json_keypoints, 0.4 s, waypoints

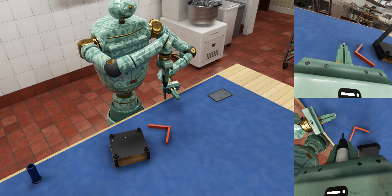R 468 19 302, 0 0 -100, 95 -31 0, 30. L 468 114 123, 94 -25 -24, -24 -97 6, 2. Base. Camera 1365 -722 1008, -67 46 -59, 59 81 -5
{"right": {"points": [468.2, 19.2, 421.7, 444.1, 26.6, 301.8, 491.5, 11.0, 301.7]}, "left": {"points": [355.4, 143.3, 151.2, 465.5, 103.1, 123.6, 470.8, 124.1, 122.3]}, "base": [0.0, 0.0, 0.000]}

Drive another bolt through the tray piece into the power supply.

{"right": {"points": [465.4, 56.7, 426.5, 455.3, 59.1, 306.6, 474.7, 54.0, 306.5]}, "left": {"points": [345.6, 105.9, 147.1, 457.6, 65.8, 128.3, 462.7, 85.2, 128.2]}}
